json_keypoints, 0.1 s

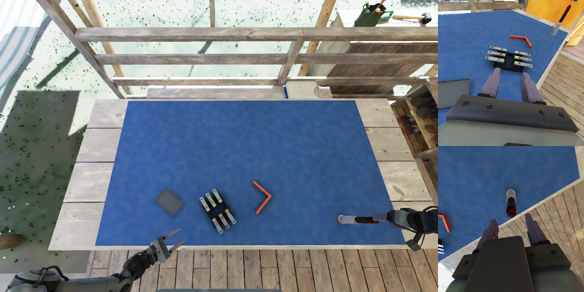R 198 -695 277, 0 0 -100, -40 -92 0, 60. L 129 184 145, 51 -77 -38, -83 -56 0, 45. Base. Head 0 68. Camera 217 0 1068, 37 0 -93, 0 -100 0
{"right": {"points": [197.7, -694.8, 396.9, 213.9, -658.0, 277.0, 181.8, -731.2, 276.9]}, "left": {"points": [67.4, 276.7, 190.4, 102.1, 166.2, 145.3, 156.0, 202.2, 145.1]}, "base": [0.0, 0.0, 0.000], "head": [0.000, 1.187]}

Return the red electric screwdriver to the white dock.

{"done": true}
